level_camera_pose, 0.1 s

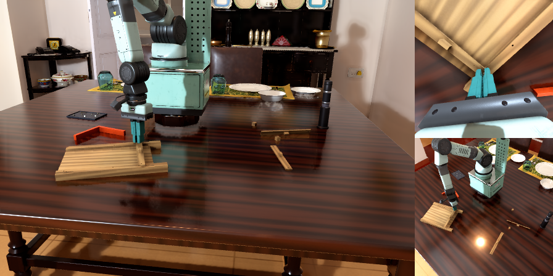R -228 390 1106, 0 100 -1, -91 1 40, 6. Camera 429, 0 33 94, 100 -1 0
R443597527500600499409501540006

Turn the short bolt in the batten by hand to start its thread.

R443598527500600499433501574006
